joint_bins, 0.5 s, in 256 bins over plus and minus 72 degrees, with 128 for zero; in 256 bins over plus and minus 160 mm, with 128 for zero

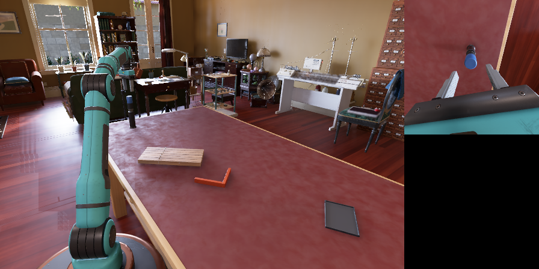R joints -27 28 55 0 97 45, 828 398 266, 0 1 -100, 30 95 1, 64. Base. Camera -397 -641 578, 85 36 -38, 39 -92 0

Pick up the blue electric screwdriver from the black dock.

128 126 137 128 121 128 136 128 128 128
